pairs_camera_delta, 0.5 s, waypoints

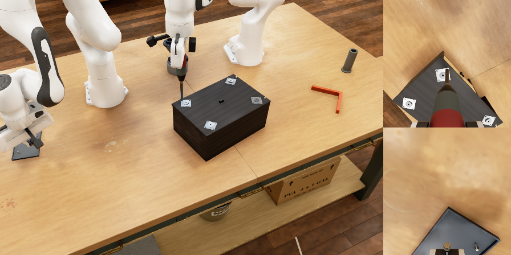R -585 53 1265, -1 68 74, -68 53 -50, 2. L -39 -229 1179, -1 71 71, 9 -70 70, 36. Camera 998, 0 -70 -71

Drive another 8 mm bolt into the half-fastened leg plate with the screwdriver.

R: position x=+95 y=+0 z=-61 rotation rx=+1.7 ry=+1.3 rz=-13.9 grip=+1 | L: position x=+0 y=+4 z=+4 rotation rx=+0.2 ry=-0.1 rz=+0.6 grip=-35
